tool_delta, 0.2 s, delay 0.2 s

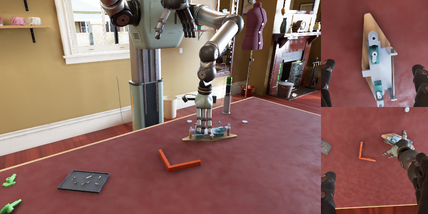R 54 16 831, 0 100 0, 84 0 54, 126, tips 0 -75 145, 23 74 147, 0 74 147, -23 74 147. L 179 405 876, -4 100 8, 7 -7 99, 126, tips 0 74 145, 23 -102 129, 0 -74 147, -23 -101 131. Base. Camera 1256, -1 35 94, 100 2 0

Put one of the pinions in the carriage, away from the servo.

R500500500500500500500i500500500m500500500r500500500 L496503498500500501500t500501499i500500500m500501500r500497497 B500500500
